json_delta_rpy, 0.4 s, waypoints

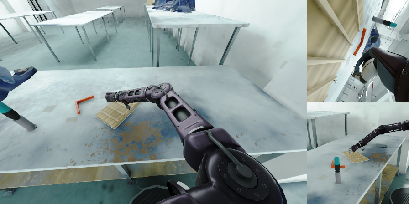R 743 -120 67, 85 -27 -46, 27 96 -6, 0, tips 14 32 90, 16 43 91, 5 36 60, -8 34 54, -18 34 48. Base. Head -34 44. Camera 119 -48 562, 59 -40 -70, -56 -83 0

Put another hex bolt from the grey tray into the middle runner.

{"arm": {"position": {"x": 3.2, "y": 0.9, "z": -32.7}, "rotation": {"roll": 2.3, "pitch": 0.3, "yaw": -0.3}, "thumb": {"thumb_x": -0.3, "thumb_y": 0.7, "thumb_z": -0.1}, "index": {"index_x": 0.0, "index_y": -0.7, "index_z": 0.0}, "middle": {"middle_x": -0.1, "middle_y": 0.2, "middle_z": 0.3}, "ring": {"ring_x": 0.0, "ring_y": 0.0, "ring_z": 0.1}, "little": {"little_x": 0.1, "little_y": 0.0, "little_z": 0.0}}, "base": {"forward": 0.1, "left": 0.2, "turn_left": 0.0}}
